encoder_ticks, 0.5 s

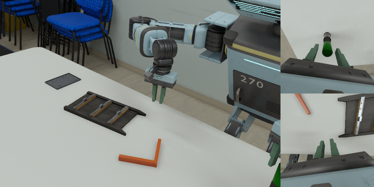R joints 115 69 -80 131 -89 95 -135, 395 -301 882, 0 -1 -100, 28 -96 1, 19. L joints 137 38 -96 94 102 -93 37, 543 196 958, 0 0 -100, -32 -95 0, 56. Torso joints 343. Base. Camera 1216 227 1461, -69 -52 -50, -63 77 8
3359,2835,1142,3534,1035,3129,513,19,3604,2479,958,3118,3211,993,2469,56,343,0,0,2048

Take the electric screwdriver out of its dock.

3354,2834,1150,3534,1034,3133,513,19,3552,2486,940,3138,3165,1041,2478,16,342,0,0,2048
